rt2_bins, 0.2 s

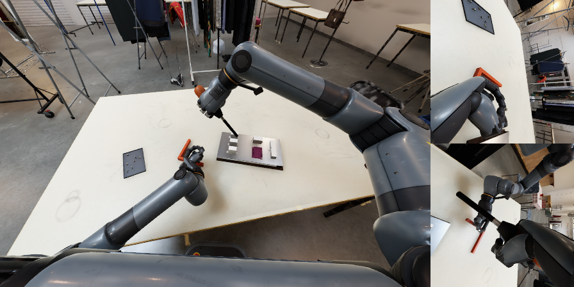R 562 48 263, 52 33 -79, -75 61 -24, 0, tips 37 58 106, 24 37 70, 6 36 69, -12 33 64. L 523 89 95, 92 -38 9, -35 -72 60, 0, tips 17 -40 107, 24 -50 108, 6 -44 65, -13 -42 58. Base. Camera 127 3 601, 64 2 -77, 4 -100 0

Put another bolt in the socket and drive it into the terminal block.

0 122 153 130 175 113 157 255 128 128 128 128 128 128 128 128 128 128 128 128 128 128 128 128 128 128 255 128 128 128 128 128 128 128 128 128 128 128 128 128 128 128
